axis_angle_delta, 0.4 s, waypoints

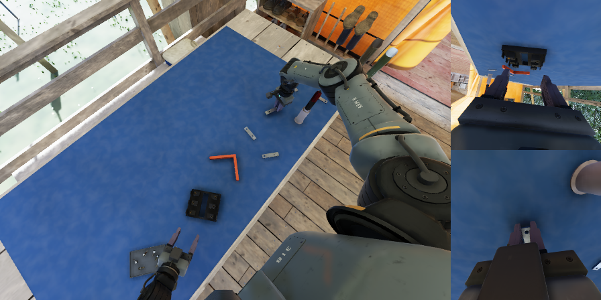R 421 -651 27, 0 0 -100, -96 28 0, 19. L 257 107 114, 35 -68 -64, 89 46 0, 66. Base. Head -43 69. Camera 200 -38 865, 26 -25 -93, -69 -73 0

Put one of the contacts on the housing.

right position: -0.4 4.5 4.3; rotation: 0.54 0.06 -0.84 12.0; gripper: 0.8
left position: 2.8 -1.9 3.0; rotation: -0.59 -0.41 -0.70 16.1; gripper: 5.0
